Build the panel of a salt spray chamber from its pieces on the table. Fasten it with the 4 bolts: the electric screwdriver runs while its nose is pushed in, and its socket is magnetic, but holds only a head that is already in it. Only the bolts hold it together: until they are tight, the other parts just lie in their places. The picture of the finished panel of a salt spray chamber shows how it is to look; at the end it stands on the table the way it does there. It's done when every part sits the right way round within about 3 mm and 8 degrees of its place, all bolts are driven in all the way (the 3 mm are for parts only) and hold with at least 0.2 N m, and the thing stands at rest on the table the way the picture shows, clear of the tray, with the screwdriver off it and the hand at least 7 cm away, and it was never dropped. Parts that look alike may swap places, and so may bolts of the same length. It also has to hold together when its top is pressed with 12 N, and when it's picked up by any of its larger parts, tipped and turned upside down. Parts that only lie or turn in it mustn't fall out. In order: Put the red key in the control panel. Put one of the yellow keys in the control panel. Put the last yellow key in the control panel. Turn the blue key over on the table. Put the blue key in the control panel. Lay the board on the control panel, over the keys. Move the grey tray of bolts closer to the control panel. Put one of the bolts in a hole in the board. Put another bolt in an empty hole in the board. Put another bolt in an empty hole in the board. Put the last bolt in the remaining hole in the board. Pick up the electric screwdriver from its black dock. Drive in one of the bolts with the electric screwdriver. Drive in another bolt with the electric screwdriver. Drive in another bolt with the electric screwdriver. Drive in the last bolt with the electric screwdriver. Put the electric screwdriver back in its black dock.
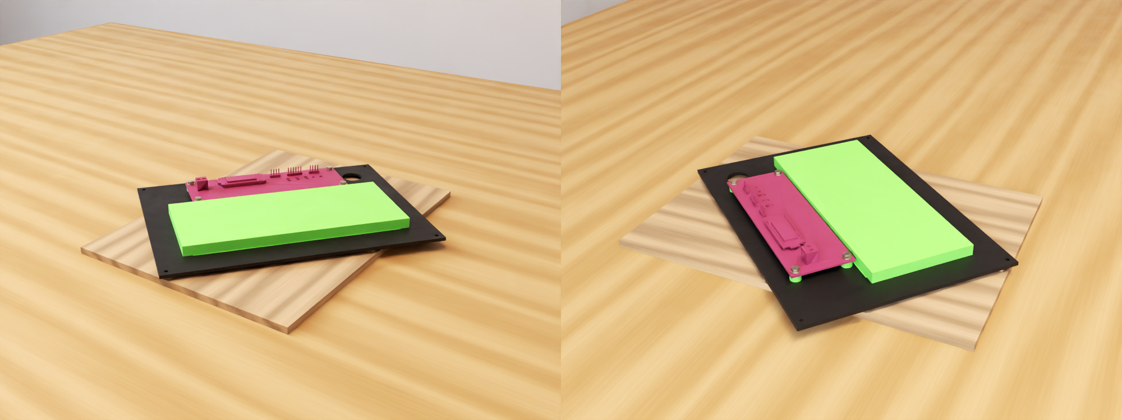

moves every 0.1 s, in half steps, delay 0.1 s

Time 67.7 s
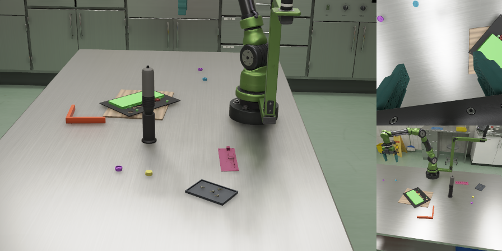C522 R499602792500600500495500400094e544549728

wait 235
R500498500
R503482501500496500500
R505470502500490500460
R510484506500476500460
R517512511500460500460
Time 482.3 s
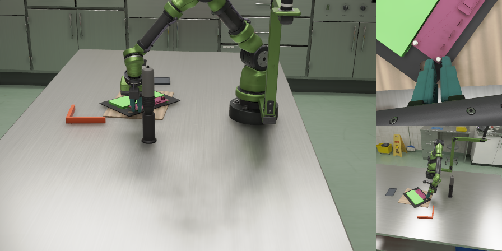C522 R460670705499592540600502497011e515562684

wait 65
R501492497500502500540
R506472495497506499540
R515452485493516499540
R533438465487532500540
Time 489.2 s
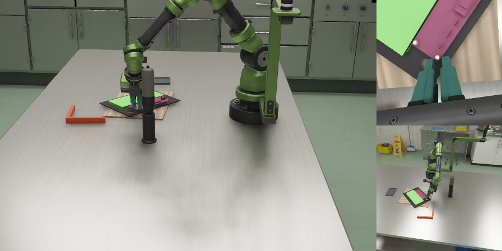C522 R461666704501592538600502493011e517561685

R549432447481542503540
R561434435481544503540
R565440430482544505540
R569446428485544506528
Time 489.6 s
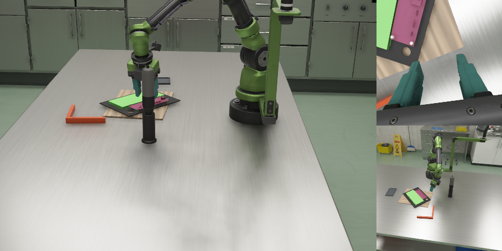C522 R471651692508597525593502464057e528553689

R568448426485544506500
R565448426483542507500
R561450426484542508500
R550454427487542509500
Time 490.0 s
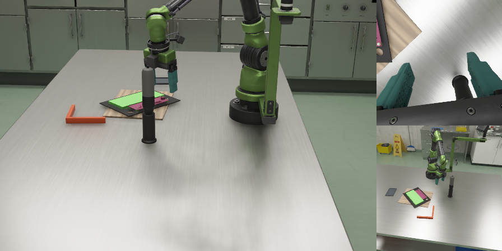C522 R485640676507599510577501436077e543546694

R535460432488542511500
R515472447489536510500
R500484462492526506500
R492492477496514505500
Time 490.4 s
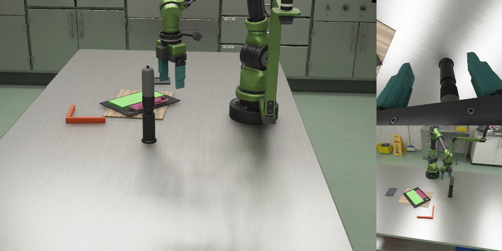C522 R491633664502600502558500418077e552544698

R491498487498506501500
R492500493
R494500497500500500500
hold
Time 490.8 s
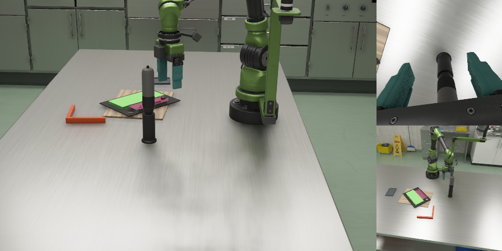C522 R489632660501600500552500415077e551544697

hold
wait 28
R488500490
R471500479500500500478
R458500472
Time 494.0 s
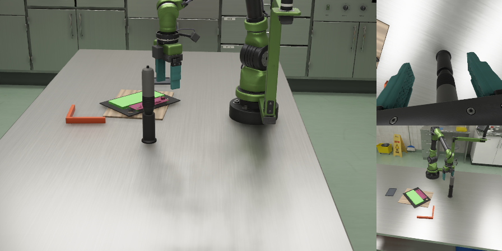C522 R488632660500600500552500415077e550545696

R452500469
R452500469
R458500472
R469500480
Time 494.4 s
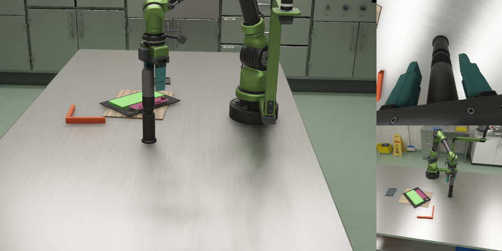C522 R477632653500600500552500415055e542547689

R483500489498500501460
R491500496498500501460
R497500499500500500460
R499500498500500500490
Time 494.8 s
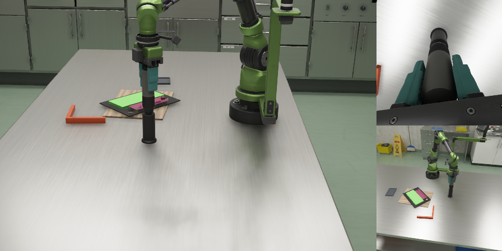C522 R474632651500600500552499415038e538549687

R500500500501500502490
R500500500499500503490
R500500500498500501500
hold
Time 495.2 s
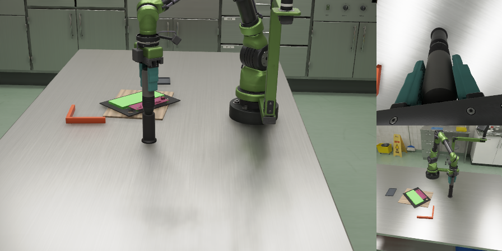C522 R474632651500600500552500415038e538549687

hold
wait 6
Re495500507
hold
hold
